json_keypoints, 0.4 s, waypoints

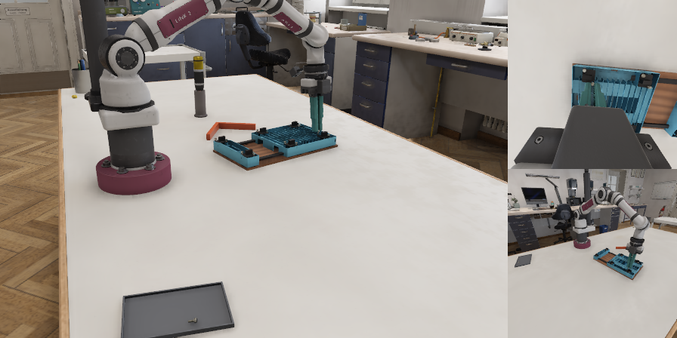R 519 49 819, 2 -10 -99, -98 -22 0, 5. Camera -106 -1009 1186, 35 86 -38, 93 -38 0
{"arm": {"points": [516.3, 61.4, 938.3, 531.3, 52.0, 819.0, 507.3, 46.5, 818.9]}}

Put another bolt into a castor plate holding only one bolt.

{"arm": {"points": [516.2, 60.9, 935.6, 531.0, 51.5, 816.3, 507.3, 46.1, 816.2]}}
